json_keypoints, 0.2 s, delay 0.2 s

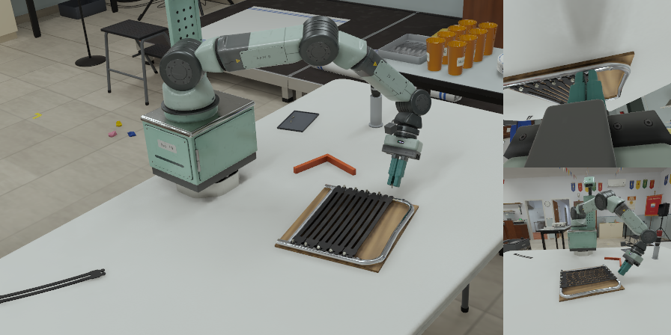R 496 231 51, 10 -56 -82, 98 18 0, 6. Camera 1361 -1194 1006, -62 63 -47, 74 67 -8
{"arm": {"points": [484.4, 298.6, 149.3, 483.3, 229.0, 50.7, 508.9, 233.6, 50.6]}}

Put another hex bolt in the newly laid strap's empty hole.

{"arm": {"points": [487.2, 296.7, 139.8, 491.6, 224.6, 43.3, 514.7, 229.9, 43.3]}}
